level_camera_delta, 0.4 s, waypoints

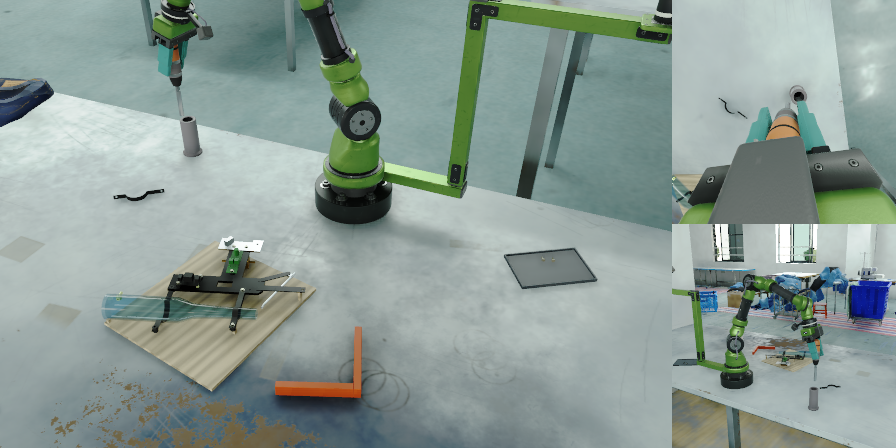R -371 549 1332, -28 95 13, 46 1 89, 35. Camera 787, 0 60 80, 100 0 0

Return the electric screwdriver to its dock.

R503502525500503500490
